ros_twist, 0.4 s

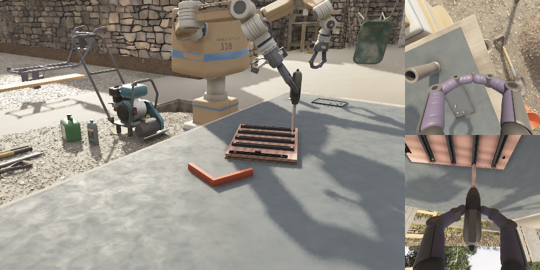R 606 -407 949, 54 25 -80, -42 91 0, 22, tips 0 -19 146, 0 20 145. L 401 330 900, -20 7 -98, 34 94 0, 0, tips 0 8 129, 0 -6 130. Base. Camera 1080 -1542 1196, -57 75 -33, 80 60 0

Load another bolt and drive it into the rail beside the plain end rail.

right_twist: {linear: {x: 0.002, y: 0.002, z: -0.019}, angular: {x: 0.00, y: 0.00, z: -0.02}}
right_gripper: {position: 0.007}
right_thumb: {thumb_x: 0.000, thumb_y: 0.000, thumb_z: 0.000}
right_index: {index_x: 0.000, index_y: 0.000, index_z: 0.000}
left_twist: {linear: {x: 0.000, y: 0.000, z: 0.000}, angular: {x: 0.00, y: 0.00, z: 0.00}}
left_gripper: {position: 0.001}
left_thumb: {thumb_x: 0.000, thumb_y: 0.000, thumb_z: 0.000}
left_index: {index_x: 0.000, index_y: 0.000, index_z: 0.000}
cmd_vel: {linear: {x: 0.000, y: 0.000}, angular: {z: 0.000}}
